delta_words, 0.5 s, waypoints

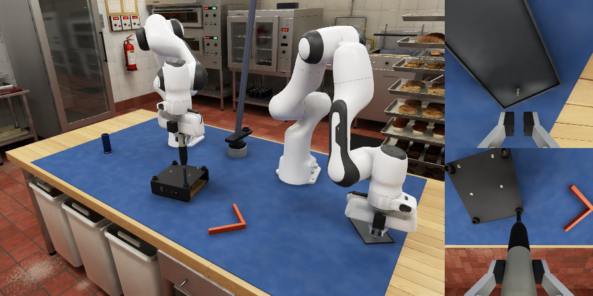R -162 445 1092, -1 100 0, 79 1 -61, 30. L 474 671 828, 0 100 0, 88 0 -47, 11. Camera 717, -1 40 91, 100 3 0

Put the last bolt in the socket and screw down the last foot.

R right 1 down 4 away 1 tipaway 0 close 30
